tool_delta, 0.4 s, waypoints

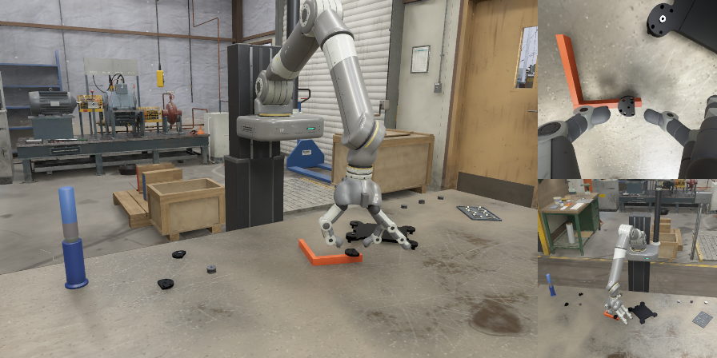R 212 378 924, -2 100 4, 100 2 8, 51, tips 0 -38 160, 30 124 157, 0 36 162, -30 124 157. Base. Camera 426, 0 22 98, 100 0 0

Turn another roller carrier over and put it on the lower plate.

R499502500489520546501t500499500i500500500m500500499r500500500
